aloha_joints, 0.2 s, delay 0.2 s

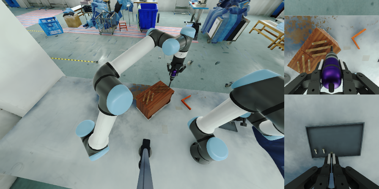R joints -65 5 134 139 90 -55, 352 -722 51, 0 1 -100, 17 99 1, 2. L joints 41 33 43 76 90 41, 510 -146 375, 0 1 -100, 0 -100 -1, 35. Camera -87 11 856, 60 9 -80, 15 -99 0
[0.712, 0.573, 0.752, 1.321, 1.572, 0.714, 0.42, -1.133, 0.092, 2.331, 2.423, 1.569, -0.966, 0.02]

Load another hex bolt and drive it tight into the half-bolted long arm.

[0.712, 0.570, 0.763, 1.329, 1.572, 0.714, 0.30, -1.134, 0.092, 2.331, 2.423, 1.569, -0.966, 0.00]
